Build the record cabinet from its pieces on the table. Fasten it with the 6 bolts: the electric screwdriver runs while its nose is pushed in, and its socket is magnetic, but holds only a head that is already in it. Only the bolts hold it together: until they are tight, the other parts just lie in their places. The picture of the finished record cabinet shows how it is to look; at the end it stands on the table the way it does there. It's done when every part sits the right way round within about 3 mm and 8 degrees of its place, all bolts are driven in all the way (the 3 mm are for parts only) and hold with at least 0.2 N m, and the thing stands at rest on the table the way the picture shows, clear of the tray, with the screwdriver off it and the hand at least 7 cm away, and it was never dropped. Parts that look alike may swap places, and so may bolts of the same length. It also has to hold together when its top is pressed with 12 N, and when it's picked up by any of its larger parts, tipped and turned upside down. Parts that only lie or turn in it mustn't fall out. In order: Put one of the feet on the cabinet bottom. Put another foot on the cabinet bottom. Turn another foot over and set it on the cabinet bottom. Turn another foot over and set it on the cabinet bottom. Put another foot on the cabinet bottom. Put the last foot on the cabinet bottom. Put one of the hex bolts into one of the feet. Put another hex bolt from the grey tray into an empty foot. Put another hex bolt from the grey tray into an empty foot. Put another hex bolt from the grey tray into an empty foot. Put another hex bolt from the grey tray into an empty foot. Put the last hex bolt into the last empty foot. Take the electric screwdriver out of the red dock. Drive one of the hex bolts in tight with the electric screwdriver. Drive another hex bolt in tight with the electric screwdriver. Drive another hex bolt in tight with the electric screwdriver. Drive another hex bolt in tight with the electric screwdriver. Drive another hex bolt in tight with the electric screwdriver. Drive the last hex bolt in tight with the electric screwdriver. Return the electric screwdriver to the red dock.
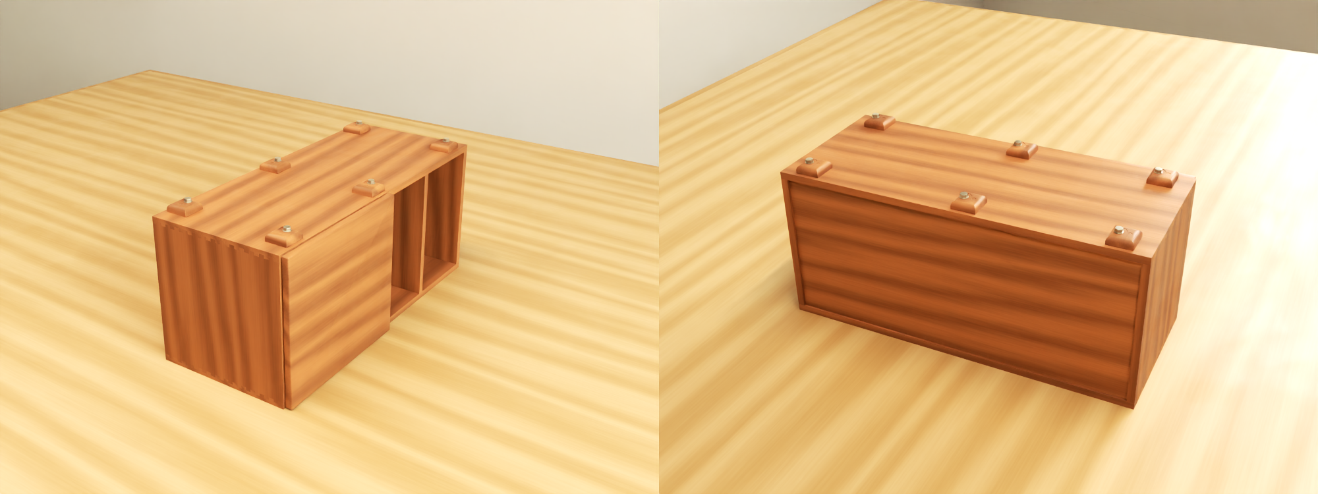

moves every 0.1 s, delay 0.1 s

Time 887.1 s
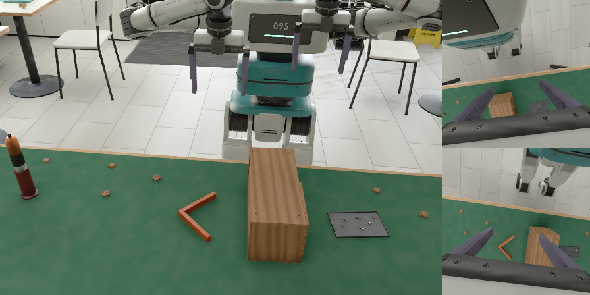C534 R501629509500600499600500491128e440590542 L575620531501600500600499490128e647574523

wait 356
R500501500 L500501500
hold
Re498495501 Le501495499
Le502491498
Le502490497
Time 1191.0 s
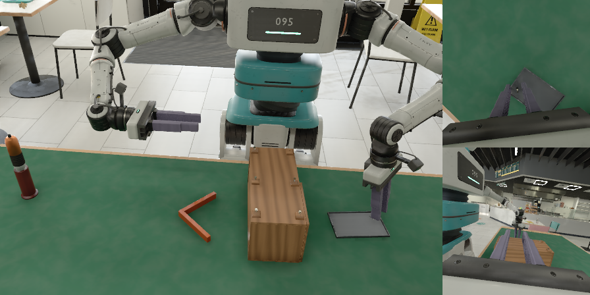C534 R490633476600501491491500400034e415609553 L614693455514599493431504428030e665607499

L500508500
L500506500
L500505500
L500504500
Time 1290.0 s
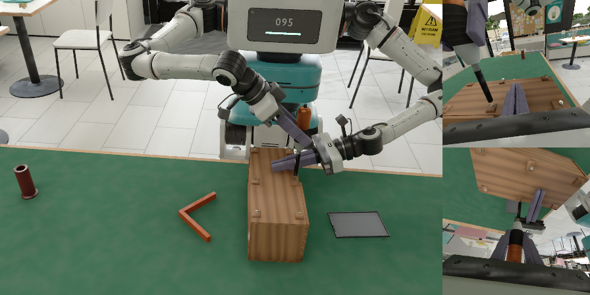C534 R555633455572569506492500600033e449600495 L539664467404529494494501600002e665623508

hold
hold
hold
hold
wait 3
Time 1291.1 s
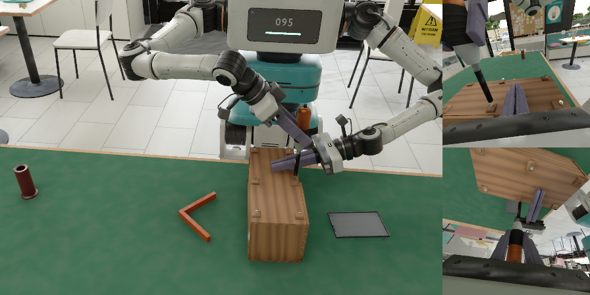C534 R555633455572569506492500600033e449600495 L539664467404529494494501600002e665623508

hold
hold
hold
hold
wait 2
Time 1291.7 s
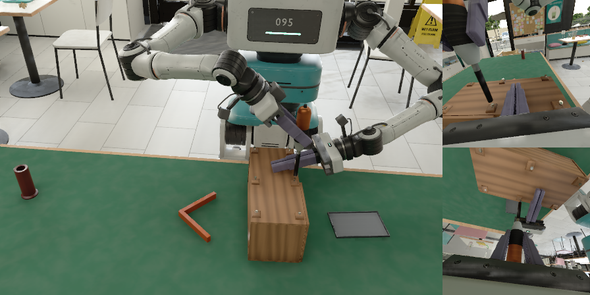C534 R555633455572569506492500600033e449600495 L539664467404529494494501600002e665623508

hold
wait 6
R500501500
R500504500
R500505500
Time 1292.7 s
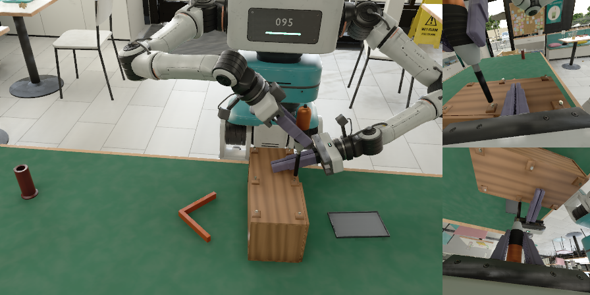C534 R555633455572569506492500600033e449600495 L539664467404529494494501600002e665623508

R500504499
hold
R500501499
R500502499
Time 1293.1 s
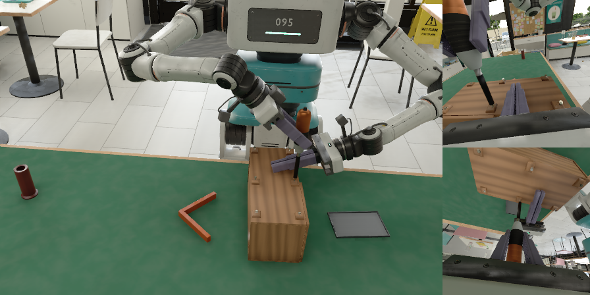C534 R555635455572569506492500600033e449601495 L539664467404529494494501600002e665623508

hold
R500502499
R500503499
R499504499
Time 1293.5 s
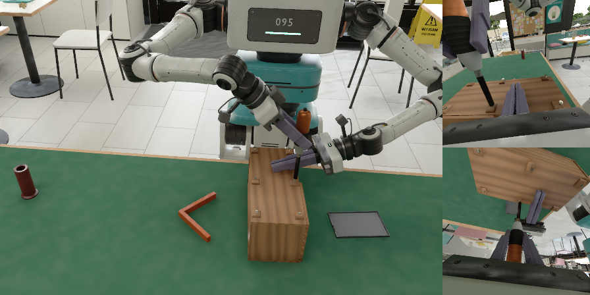C534 R555636455572569506492500600033e449601495 L539664467404529494494501600002e665623508

R499506499
R498507499
R498507499
R498507499
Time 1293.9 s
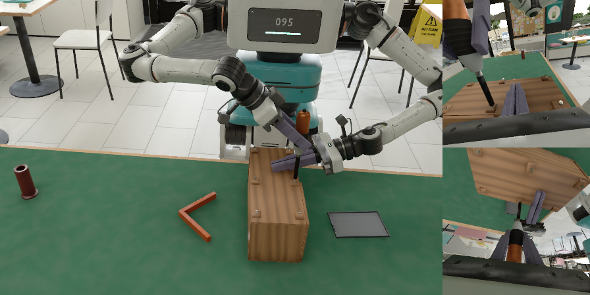C534 R555636455572569506492500600033e449602495 L539664467404529494494501600002e665623508

R498507499
R497507499
R498508499
R498508498
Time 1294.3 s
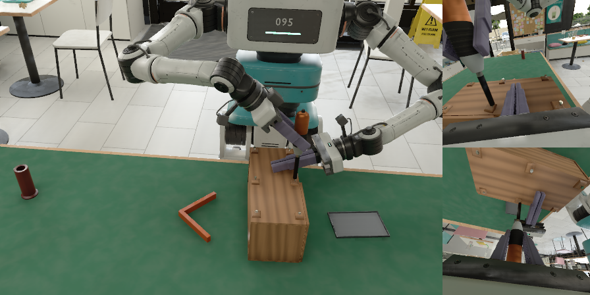C534 R554637455573568506492500600033e448602496 L539664467404529494494501600002e665623508

hold
hold
hold
hold
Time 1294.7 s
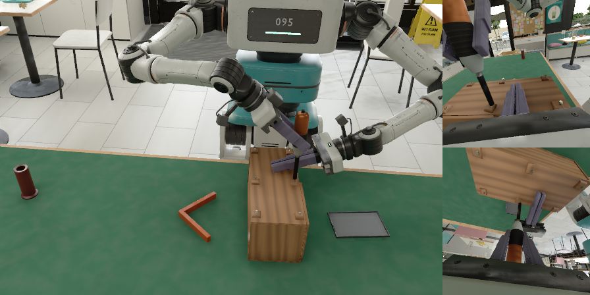C534 R554637455573568506492500600033e448602496 L539664467404529494494501600002e665623508

hold
hold
hold
hold
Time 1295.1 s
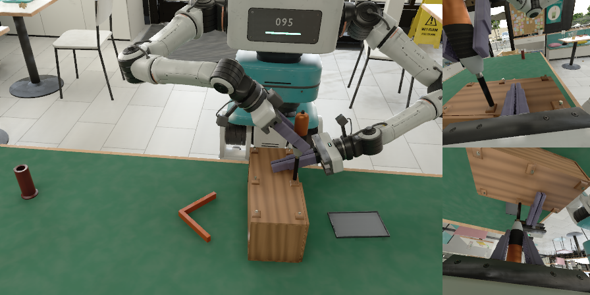C534 R554637455573568506492500600033e448603496 L539664467404529494494501600002e665623508

hold
R498507500
R498509499
hold
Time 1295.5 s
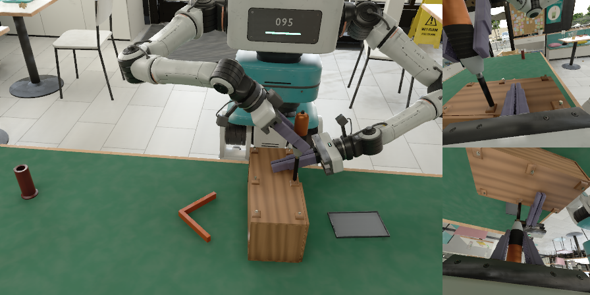C534 R554637455573568506492501600033e448603496 L539664467404529494494501600002e665623508

R498508499
hold
R498509499
hold
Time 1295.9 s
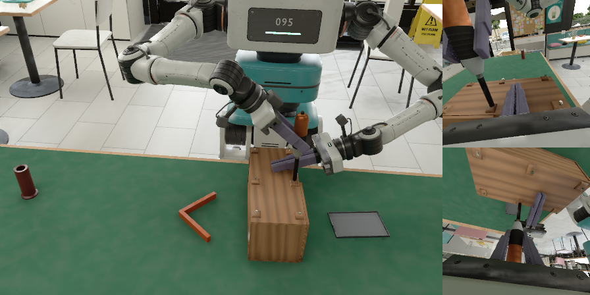C534 R554638455573568506492500600033e448603496 L539664467404529494494501600002e665623508

hold
hold
R498509499
hold
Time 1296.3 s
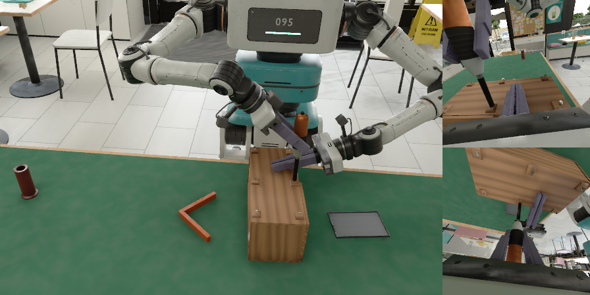C534 R554638455573568506492500600033e448603496 L539664467404529494494501600002e665623508

hold
R498509499
hold
hold
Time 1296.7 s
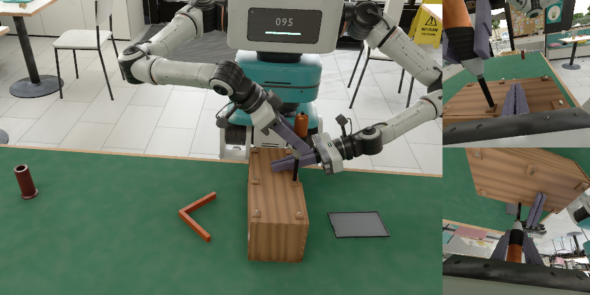C534 R554638455573568506492500600033e448603496 L539664467404529494494501600002e665623508

R498509499
hold
R498509499
hold
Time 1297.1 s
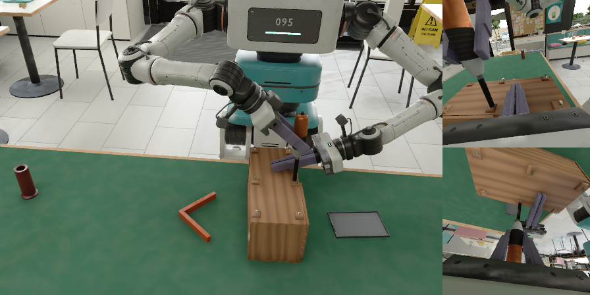C534 R554638455573568506492500600033e448603496 L539664467404529494494501600002e665623508

hold
R498509498
hold
R498510499
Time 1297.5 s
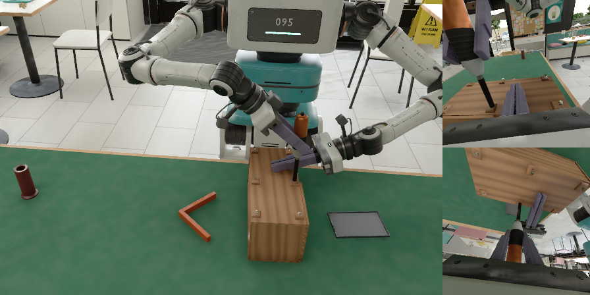C534 R554638455573568506492500600033e448603496 L539664467404529494494501600002e665623508

hold
hold
hold
hold
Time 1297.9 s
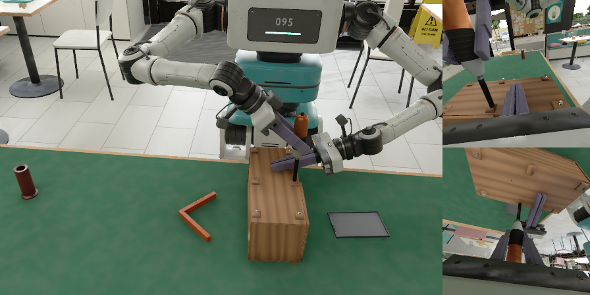C534 R554638455573568506492500600033e448603496 L539664467404529494494501600002e665623508

R498510498
hold
R498510499
hold
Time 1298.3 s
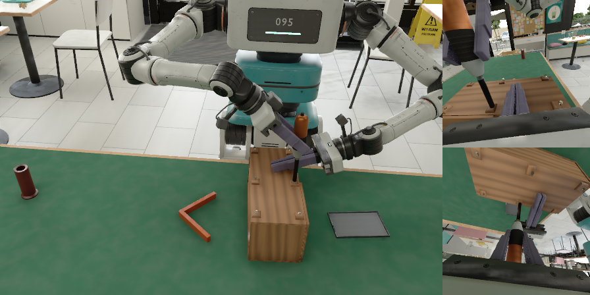C534 R554638455573568506492500600033e448603496 L539664467404529494494501600002e665623508

hold
hold
hold
hold
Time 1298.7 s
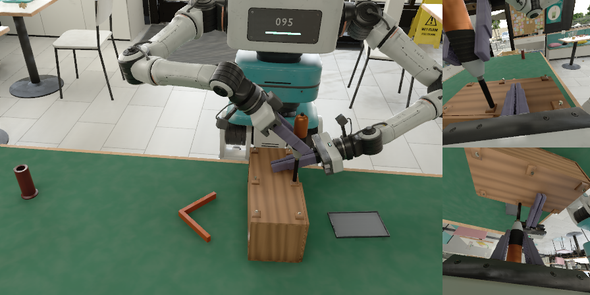C534 R554639455573568506492500600033e448603496 L539664467404529494494501600002e665623508

hold
hold
hold
hold
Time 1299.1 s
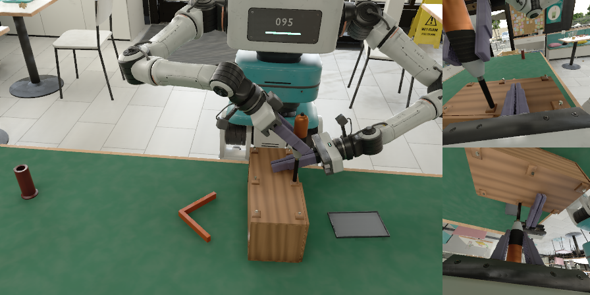C534 R554639455573568507491500600033e448603496 L539664467404529494494501600002e665623508

R498510498
hold
hold
hold
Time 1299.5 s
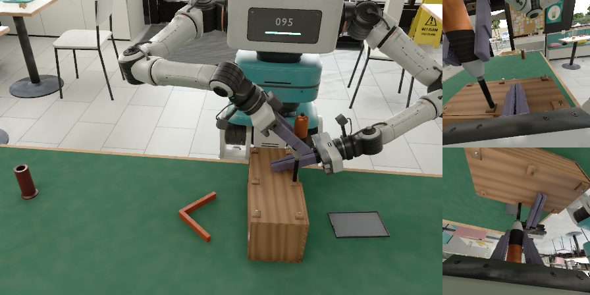C534 R554639455573568506492500600033e448603496 L539664467404529494494501600002e665623508

hold
hold
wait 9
R498509499
R500504499
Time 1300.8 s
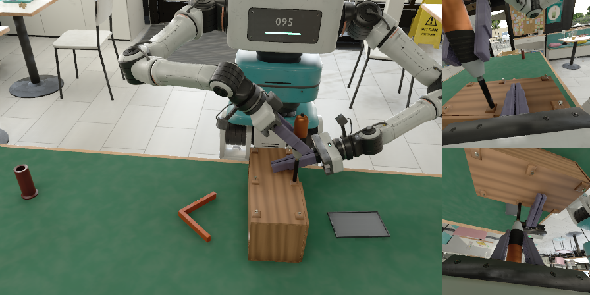C534 R554639455573568506492500600033e448603496 L539664467404529494494501600002e665623508

R501499499
R501497500
R500496500
R500495499
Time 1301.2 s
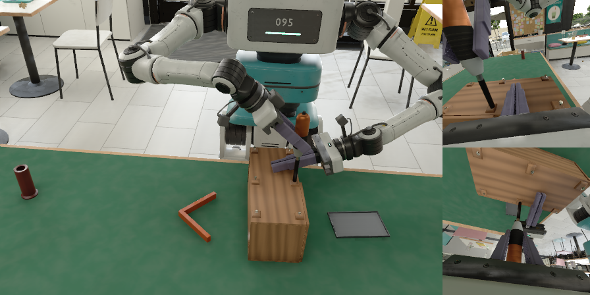C534 R555638455572569506492500600033e449602496 L539664467404529494494501600002e665623508

R500493499
R500494499
R500495499
R499492499
